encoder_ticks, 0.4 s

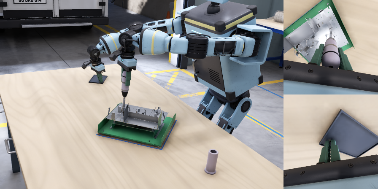R joints 94 46 -102 42 -83 79 -14, 513 -531 777, -26 -5 -97, 18 -98 0, 4. L joints 115 9 -94 59 95 -88 50, 608 62 994, 1 0 -100, 1 -100 0, 36. Torso joints 450. Base. Camera 1226 1378 1546, -44 -81 -39, -89 45 6
3117,2568,885,2527,1100,2946,1890,4,3357,2153,977,2716,3124,1044,2616,36,450,0,0,2048

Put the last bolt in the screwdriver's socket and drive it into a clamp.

3116,2566,885,2524,1101,2945,1889,0,3357,2154,978,2717,3124,1045,2617,0,450,0,0,2048
